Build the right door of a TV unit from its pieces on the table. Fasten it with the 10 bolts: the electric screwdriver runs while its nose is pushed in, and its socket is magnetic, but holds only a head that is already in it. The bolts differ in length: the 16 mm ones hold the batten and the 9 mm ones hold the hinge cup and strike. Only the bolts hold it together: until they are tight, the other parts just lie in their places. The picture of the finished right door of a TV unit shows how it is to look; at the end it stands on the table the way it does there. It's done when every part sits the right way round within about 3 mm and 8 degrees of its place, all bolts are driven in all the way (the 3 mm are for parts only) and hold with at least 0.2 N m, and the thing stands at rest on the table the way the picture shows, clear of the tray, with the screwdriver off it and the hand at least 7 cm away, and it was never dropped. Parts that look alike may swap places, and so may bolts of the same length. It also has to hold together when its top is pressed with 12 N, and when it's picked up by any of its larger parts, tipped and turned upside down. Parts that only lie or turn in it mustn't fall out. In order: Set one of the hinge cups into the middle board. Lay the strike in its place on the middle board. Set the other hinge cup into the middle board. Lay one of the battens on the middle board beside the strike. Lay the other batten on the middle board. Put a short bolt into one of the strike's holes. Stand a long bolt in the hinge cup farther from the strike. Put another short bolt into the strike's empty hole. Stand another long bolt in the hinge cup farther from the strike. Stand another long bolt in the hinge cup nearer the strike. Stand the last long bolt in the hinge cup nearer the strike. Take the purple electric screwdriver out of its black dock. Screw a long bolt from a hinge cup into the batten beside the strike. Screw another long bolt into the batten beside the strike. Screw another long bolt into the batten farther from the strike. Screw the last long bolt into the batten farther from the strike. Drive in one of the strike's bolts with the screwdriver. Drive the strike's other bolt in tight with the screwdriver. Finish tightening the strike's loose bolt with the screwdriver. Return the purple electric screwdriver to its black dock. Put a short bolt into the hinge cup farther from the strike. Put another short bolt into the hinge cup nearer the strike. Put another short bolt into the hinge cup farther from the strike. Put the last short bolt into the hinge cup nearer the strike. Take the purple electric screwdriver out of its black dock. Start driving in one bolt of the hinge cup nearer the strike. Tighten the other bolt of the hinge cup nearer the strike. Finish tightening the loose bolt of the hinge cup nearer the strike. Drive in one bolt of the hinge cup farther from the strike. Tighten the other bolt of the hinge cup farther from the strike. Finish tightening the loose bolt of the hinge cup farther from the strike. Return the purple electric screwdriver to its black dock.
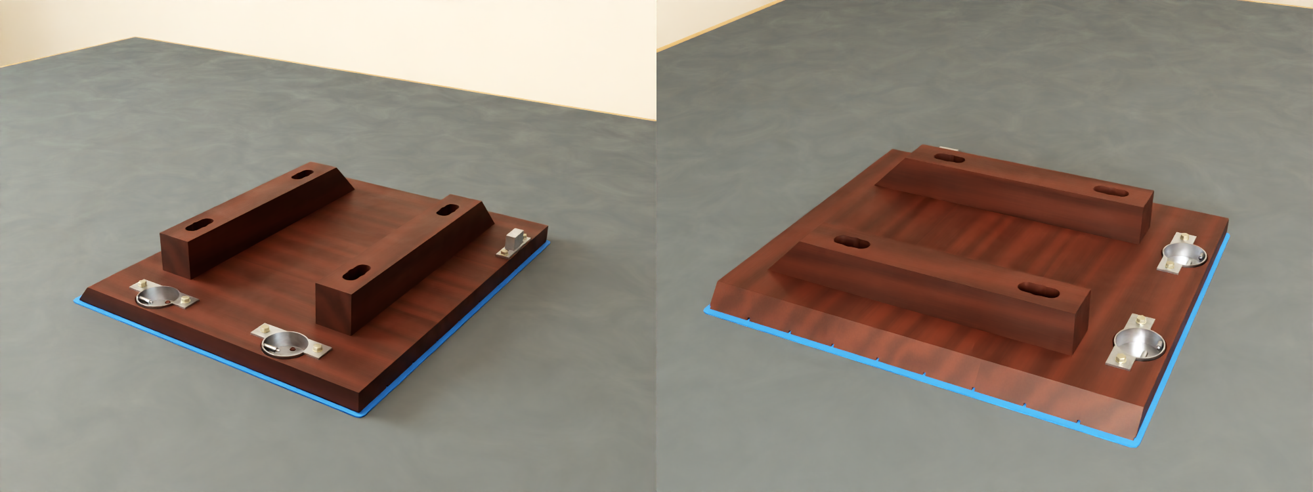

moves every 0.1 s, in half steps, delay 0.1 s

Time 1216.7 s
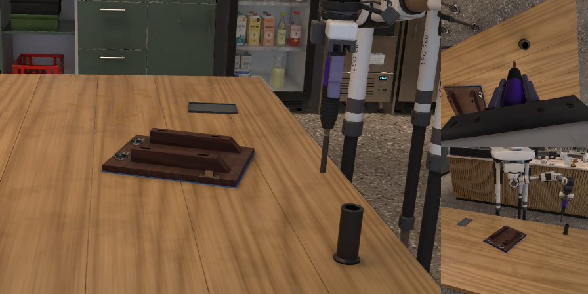C519 R553580557499600501497501400032e622537612

R555510441498524500500
R541516457498518500500
R523520475500510498500
R508516492500504498500
R500506498
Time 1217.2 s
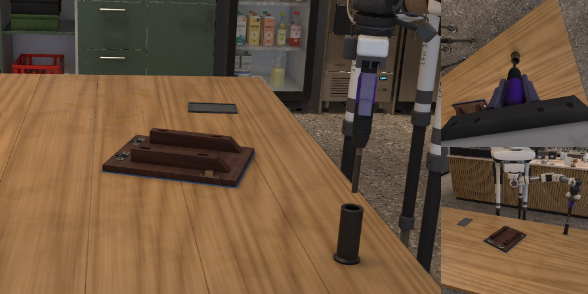C519 R564584545500600501481501402032e623540611

hold
hold
hold
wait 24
R500502500
R500514500
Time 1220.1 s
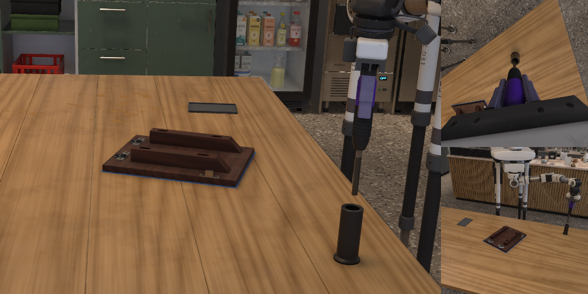C519 R564585545500600501481501402032e623540611

R500530498
R500546498
R500554498
R500554500
R500550498
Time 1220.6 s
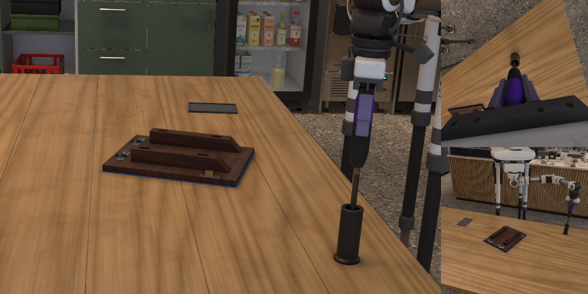C519 R564594545500600501481501402032e623545611

R502548498
R500546498
R500544500
R500542500
R500534500
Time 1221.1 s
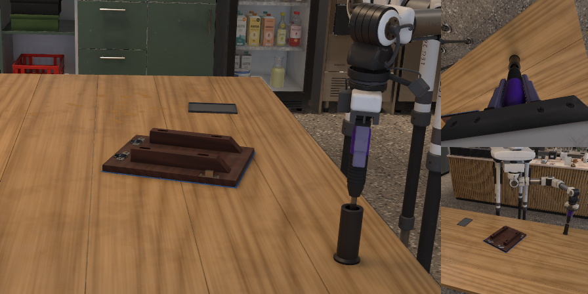C519 R564607544500600501481501402032e624551610

R500522502
R500508502
hold
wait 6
R500500500
R500502500
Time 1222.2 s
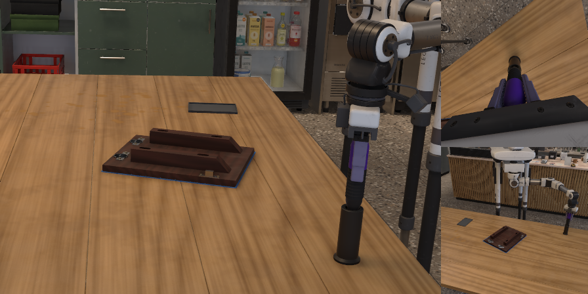C519 R564612544500600501481501402032e625554610

R500504500
R500504500
R500504500
R500506500
R502506500
